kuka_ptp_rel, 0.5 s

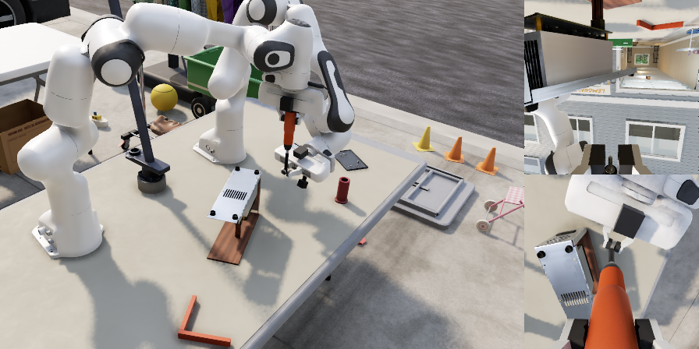R joints 17 18 38 91 -11 74 -45, 473 133 383, 0 2 -100, 98 20 1, 35. L joints -19 17 23 138 76 77 28, 476 143 193, -17 -97 -19, 99 -17 0, 9. Camera 1164 -1007 1012, -48 70 -53, 80 59 6

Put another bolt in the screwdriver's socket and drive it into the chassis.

R: PTP_REL {A1 0.23, A2 0.23, A3 -0.05, A4 -0.51, A5 -0.38, A6 0.73, A7 -0.07}
R: GRIP(0.0)
L: PTP_REL {A1 -2.57, A2 -1.94, A3 -3.13, A4 0.11, A5 -5.99, A6 1.42, A7 -2.68}
L: GRIP(12.4)
